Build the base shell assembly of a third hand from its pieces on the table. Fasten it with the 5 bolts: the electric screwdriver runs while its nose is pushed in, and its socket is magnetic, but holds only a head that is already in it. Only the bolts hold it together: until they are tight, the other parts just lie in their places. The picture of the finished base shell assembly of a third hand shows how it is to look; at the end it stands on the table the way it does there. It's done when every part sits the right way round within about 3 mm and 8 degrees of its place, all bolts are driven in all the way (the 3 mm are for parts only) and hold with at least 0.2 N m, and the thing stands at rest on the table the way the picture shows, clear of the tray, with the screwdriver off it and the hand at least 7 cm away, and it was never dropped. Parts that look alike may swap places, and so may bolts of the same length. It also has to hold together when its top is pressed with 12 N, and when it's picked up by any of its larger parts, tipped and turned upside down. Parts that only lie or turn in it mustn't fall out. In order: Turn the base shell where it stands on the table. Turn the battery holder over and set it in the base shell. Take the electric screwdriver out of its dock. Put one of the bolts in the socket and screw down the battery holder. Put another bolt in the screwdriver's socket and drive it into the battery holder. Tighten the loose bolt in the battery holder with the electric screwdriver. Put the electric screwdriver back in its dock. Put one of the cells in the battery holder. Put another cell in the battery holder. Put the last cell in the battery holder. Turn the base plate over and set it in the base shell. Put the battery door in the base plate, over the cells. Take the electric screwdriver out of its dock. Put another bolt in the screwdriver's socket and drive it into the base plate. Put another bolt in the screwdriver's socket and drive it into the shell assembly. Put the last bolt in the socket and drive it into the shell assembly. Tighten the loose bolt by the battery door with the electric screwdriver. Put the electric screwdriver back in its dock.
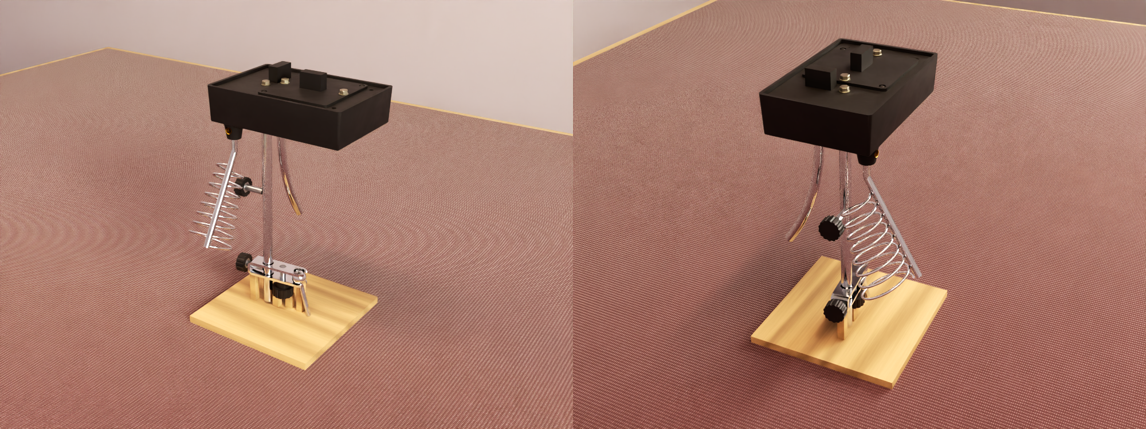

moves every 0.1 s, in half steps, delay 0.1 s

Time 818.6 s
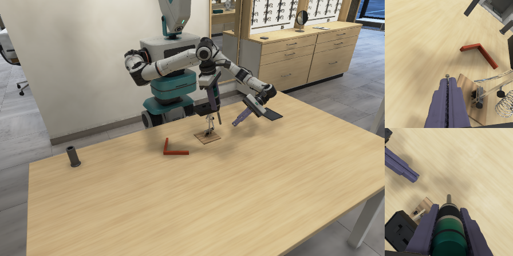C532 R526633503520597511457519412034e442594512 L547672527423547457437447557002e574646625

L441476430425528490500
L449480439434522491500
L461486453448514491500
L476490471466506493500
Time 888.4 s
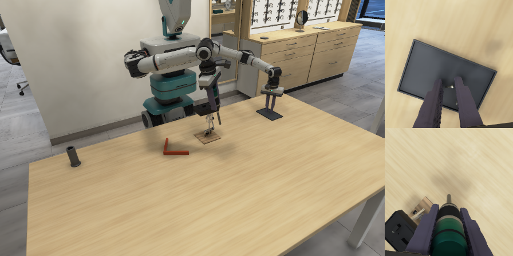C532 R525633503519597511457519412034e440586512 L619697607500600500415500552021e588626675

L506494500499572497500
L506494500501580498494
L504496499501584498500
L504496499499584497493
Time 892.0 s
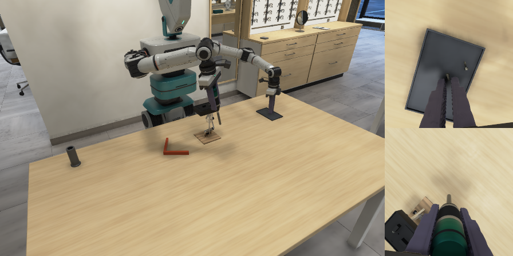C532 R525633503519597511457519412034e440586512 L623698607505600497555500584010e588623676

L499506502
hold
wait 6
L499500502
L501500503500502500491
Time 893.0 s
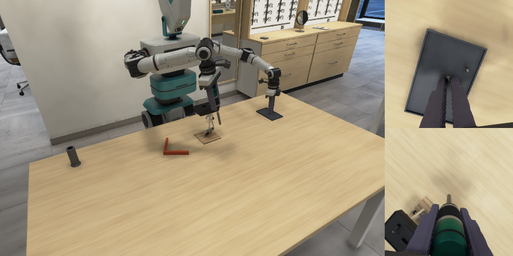C532 R525633503519597511457519412034e440586512 L623699607505600497555500584010e588623676

hold
hold
L500500500
hold
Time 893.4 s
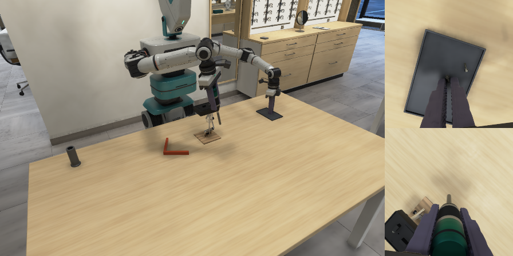C532 R525633503519597511457519412034e440586512 L623699608505600497555500583002e588623677

hold
hold
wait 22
L498492499500498500500
L495476496
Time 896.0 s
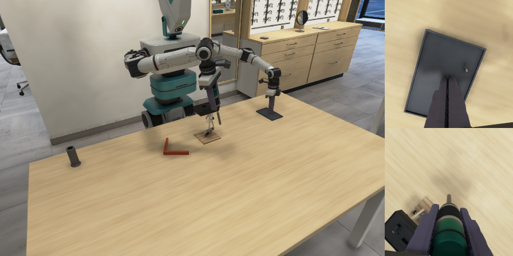C532 R525633503519597511457519412034e440586512 L623699608505600497555500583002e588623677

L485466482498496506500
L467468466494490513500
L449476445491484520500
L431482427489478526500e500532462
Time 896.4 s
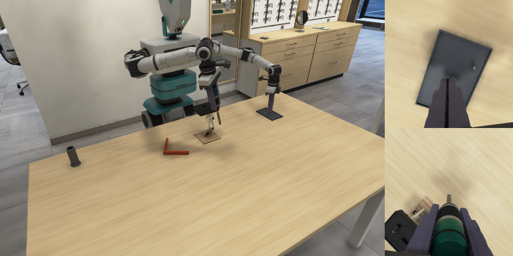C532 R525633503519598511457519412034e440586512 L619693604500600495551504586002e589622675

L424484418488476530500
L423482420487476532500
L426478419489476534500
L428480419491476535500
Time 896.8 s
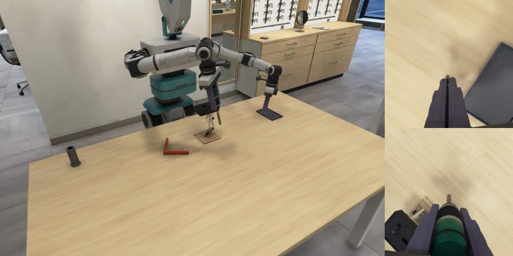C532 R525633503519598511457519412034e440586512 L601689584478596483530523593002e588630663

L428482417493476534500
L428480419493478534500
L427476421493478534500
L426476423494478536500
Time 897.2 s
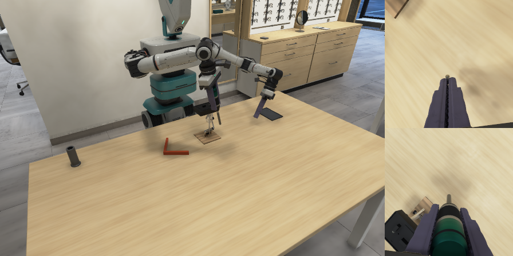C532 R525633503519598511457519412034e440586512 L585684566458587473506532594002e587636653

L425478421498480537500
L424480418498482537500
L424480418499482535500
L425478421501482536500
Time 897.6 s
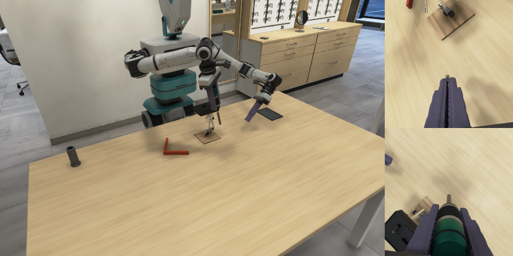C532 R525633503519598511457519412034e440586512 L570680551442574465485532594002e584640643

L427476421502484539500e466528443
L429474422502486539500
L429474420502486539500
L433472417504486539500
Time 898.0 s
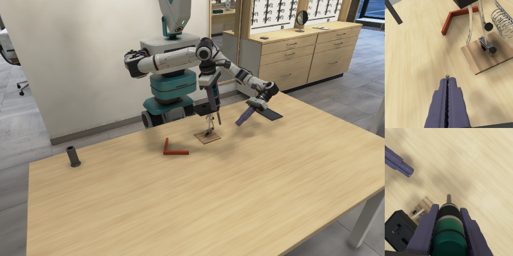C532 R525633503519598511457519412034e440586512 L553675533427555459466523591002e577646630

L435472422505488537500
L437472429505492535500
L445478442505494531500
L459484457503494524500
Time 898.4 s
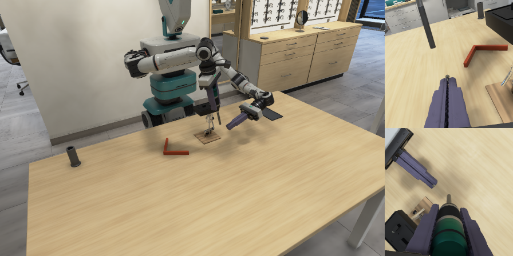C532 R525633503519598511457519412034e440586512 L537668514417531454454505588002e566647614

L477490475502496513500
L490496491501498504500
hold
L500500500500500500500
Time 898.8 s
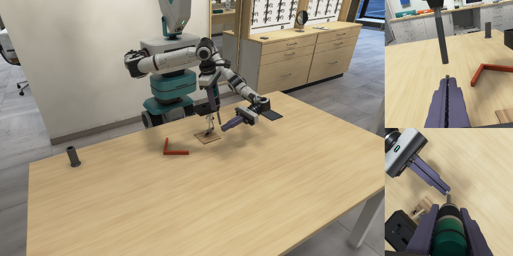C532 R525633503519597511457519412034e440586512 L533666509415525453451500587002e564647611

hold
hold
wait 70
R504502501
R507506504
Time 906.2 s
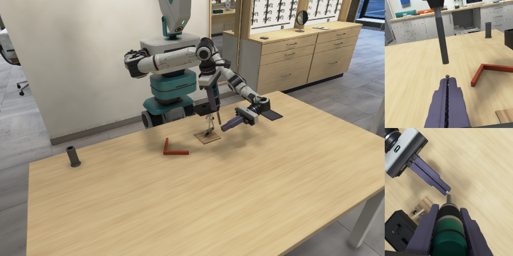C532 R526634503519597511457519412034e440586512 L533666509415525453451500587002e563647611

R509508505
R509508505
R507508504
R503508503
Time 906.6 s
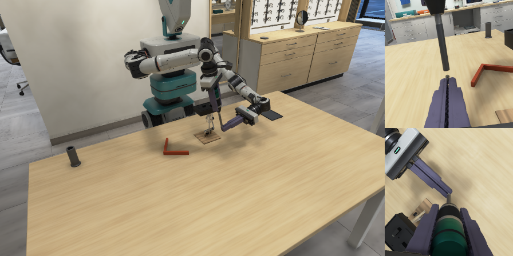C532 R527636504519598511457519412034e441587513 L533666509415525453451500587002e563647611

R501506503
R500504500
R500502500
R502500501
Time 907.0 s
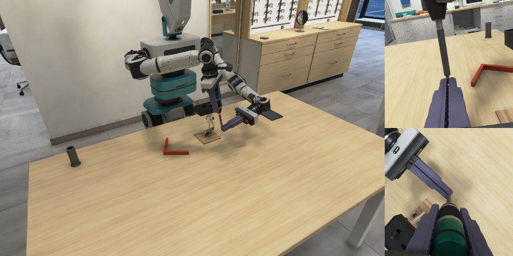C532 R528637504519597511457519412034e441588512 L533666509415525453451500587002e563647611

R504500501
R507498504
R510496508496500507500
R516496509491500514500
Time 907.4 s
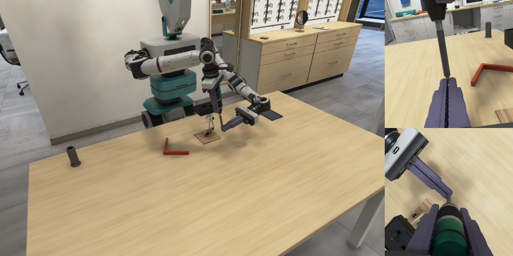C532 R529637505516598510456516411034e444587514 L533666509415525453451500587002e564647611

R519494513491500516500
R519494513490500518500
R518494510491500516500
R516496509491504514500
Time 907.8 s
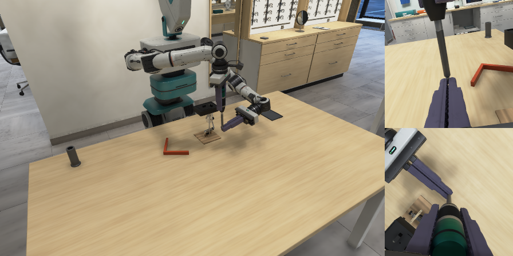C532 R532637507504600502455504411034e454584519 L533666509415525453451500587002e564647611

R509498505495518509500
R504498501497532503500
R499498497500538500500
R498498499500538500500
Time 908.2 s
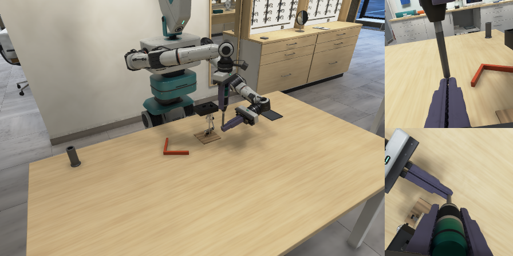C532 R534636508498600499441499420034e461582524 L533666509415525453451500587002e563647611

R498498499500538500500
R497496501500538500500
R499496502500538500500
R502498501500538500500
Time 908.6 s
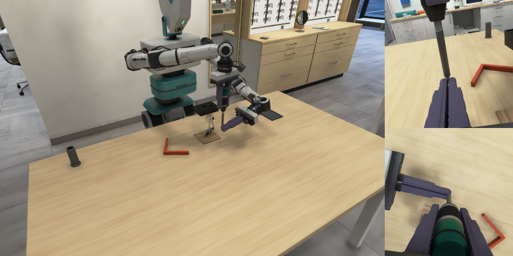C532 R533636508499600500420499440034e460582523 L533666509415525453451500587002e563647611

R502498501500538500500
R501496503500536500500
R499496502500536500500
R499498502500538500500
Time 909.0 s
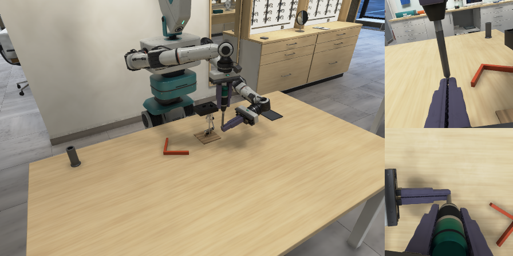C532 R533636508499600501406499466034e461582524 L533666509415525453451500587002e563647611

R500500500500538500500
R500498500500538500500
R500498500500538500500
R500498500498538499500
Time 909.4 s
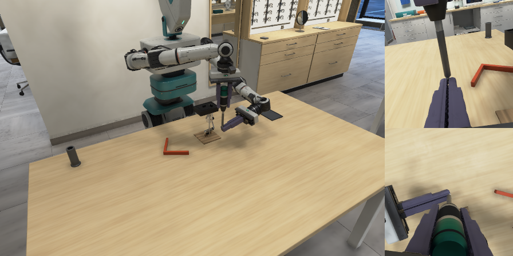C532 R532636508499600501400499495034e460581523 L533666509415525453451500587002e563647611

R500498500500538500500
R501498498500538500500
R500500500500538500500
R499498502500534500500
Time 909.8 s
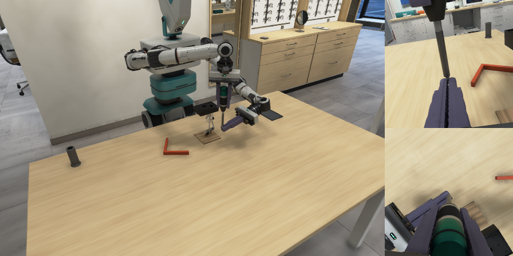C532 R532636508500600501403500525034e460581523 L533666509415525453451500587002e563647611

R499498502500518500500
hold
R500498500500500500500
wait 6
R500500500
R500502500
